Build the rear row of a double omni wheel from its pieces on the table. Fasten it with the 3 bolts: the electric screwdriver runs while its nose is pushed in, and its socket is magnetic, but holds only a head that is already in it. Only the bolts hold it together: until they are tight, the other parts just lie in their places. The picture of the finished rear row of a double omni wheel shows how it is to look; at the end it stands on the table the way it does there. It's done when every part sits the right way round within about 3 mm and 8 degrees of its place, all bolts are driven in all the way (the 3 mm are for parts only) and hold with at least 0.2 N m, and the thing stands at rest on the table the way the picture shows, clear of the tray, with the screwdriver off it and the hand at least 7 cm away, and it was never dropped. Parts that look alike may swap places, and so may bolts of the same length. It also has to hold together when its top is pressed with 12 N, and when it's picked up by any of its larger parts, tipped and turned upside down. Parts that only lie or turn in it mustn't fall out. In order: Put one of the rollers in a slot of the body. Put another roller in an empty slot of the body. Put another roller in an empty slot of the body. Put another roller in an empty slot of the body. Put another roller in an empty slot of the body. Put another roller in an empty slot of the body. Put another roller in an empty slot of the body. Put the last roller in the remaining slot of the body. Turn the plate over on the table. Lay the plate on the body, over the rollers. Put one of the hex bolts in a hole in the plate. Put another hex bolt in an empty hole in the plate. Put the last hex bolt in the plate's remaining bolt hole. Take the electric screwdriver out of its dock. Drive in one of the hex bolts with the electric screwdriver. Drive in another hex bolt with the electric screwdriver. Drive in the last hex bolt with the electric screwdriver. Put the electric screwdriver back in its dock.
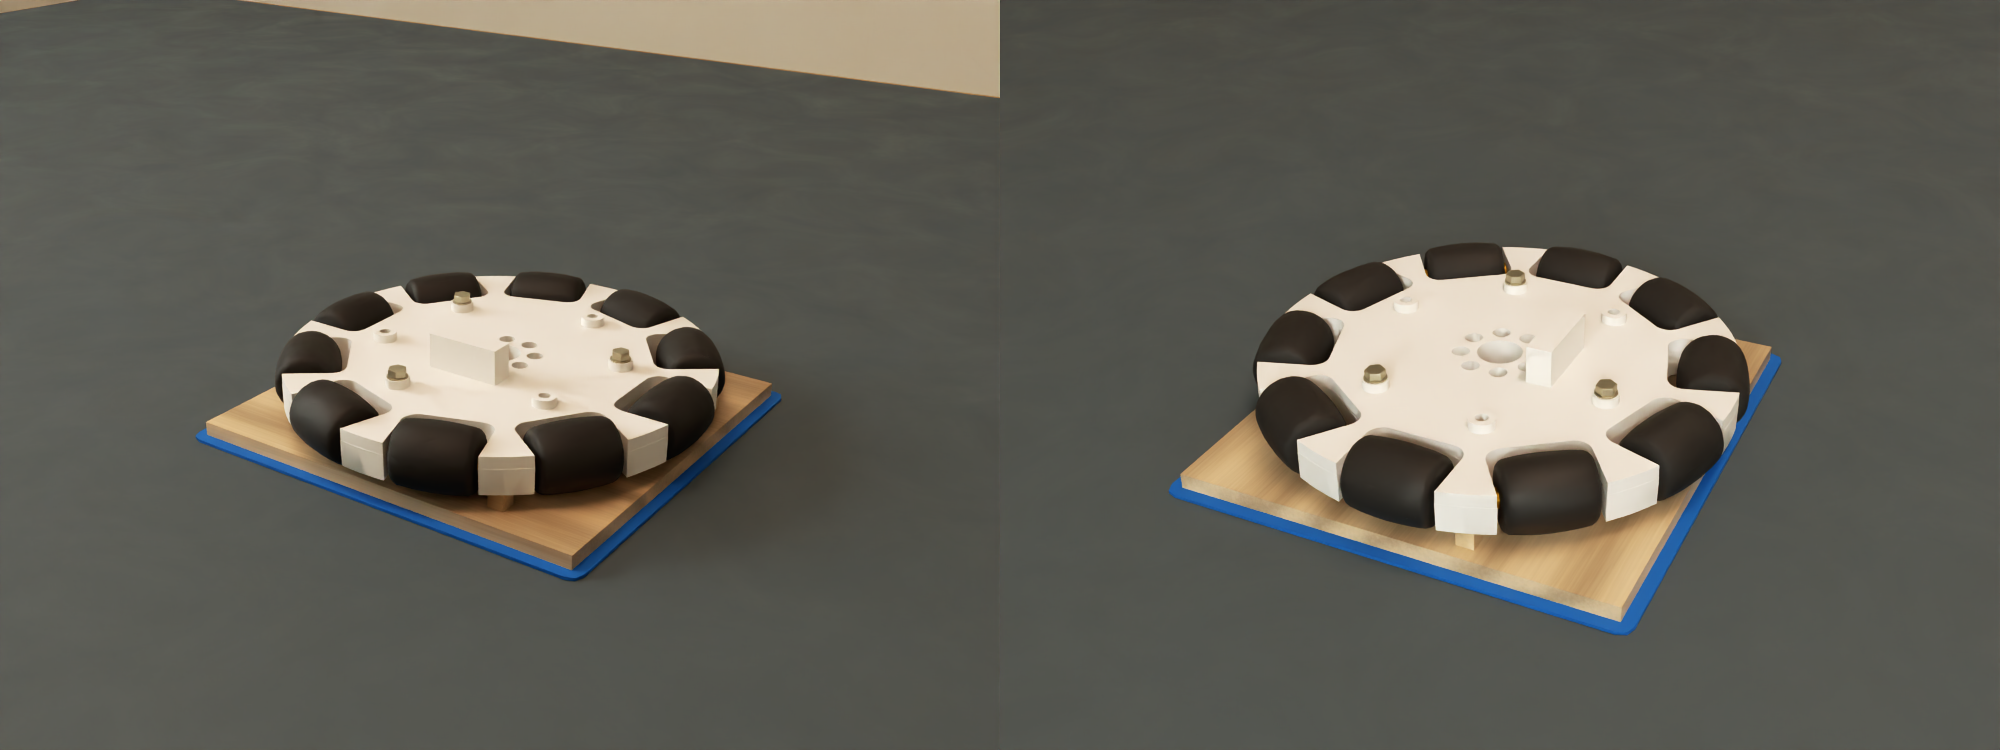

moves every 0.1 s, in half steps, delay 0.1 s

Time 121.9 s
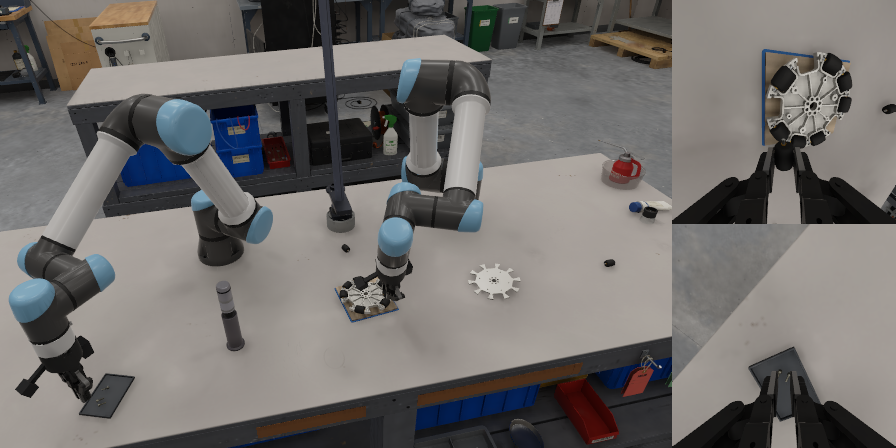C534 R356717421500600500417500556013 L534714495500592539465464586020

L460530485
L484528492
L498520496
hold
hold
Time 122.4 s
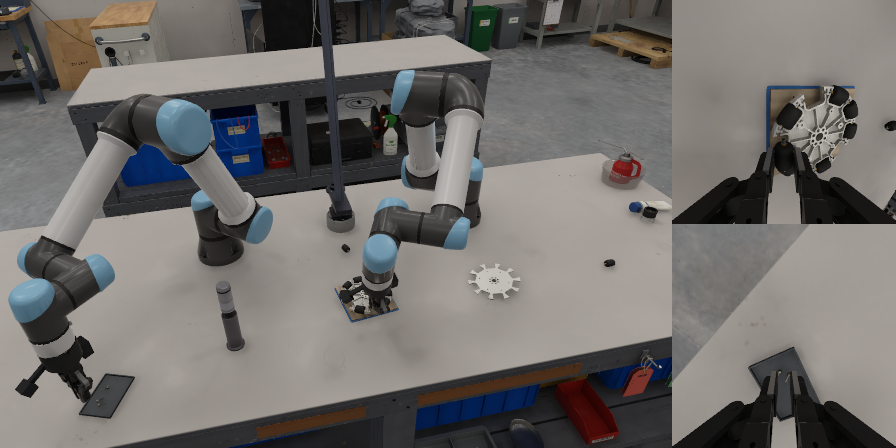C534 R356717421500600500417501556013 L525721491500591541466461585020

hold
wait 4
L502504501
L501512503499502502500
L502516504
L502516501
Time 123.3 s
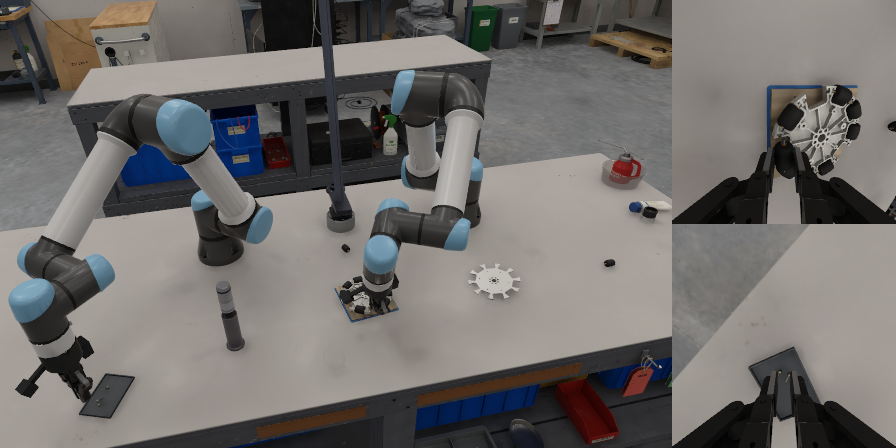C534 R356717421500600500417501556013 L525723491499591541467461586020

L501514498
L502510501
L502506501
L500504500
L498504499499500502500
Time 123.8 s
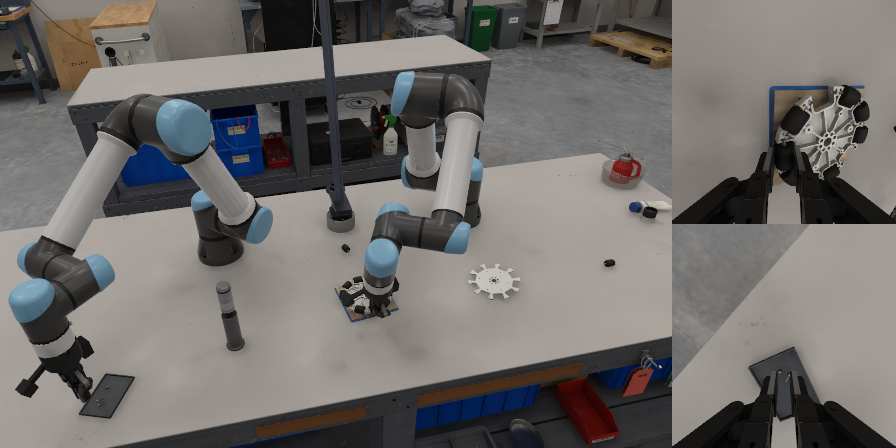C534 R356717421500600500417501556013 L525725491499591541467461586020

L498504499498500508500
L500504500496500514500
L502506501493500519500
L502506501494500517514
L500504500497498510508
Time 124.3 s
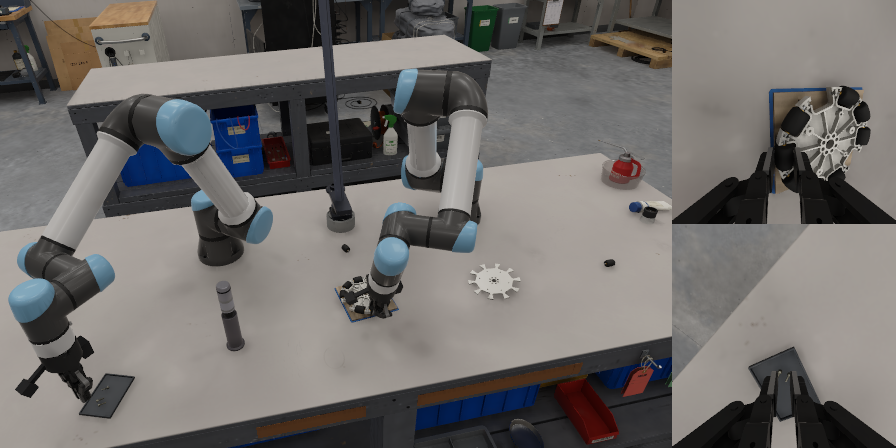C534 R356717421500600500417501556013 L525726491489592537472461588020

hold
L500500500500500500500
hold
hold
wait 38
L501492498
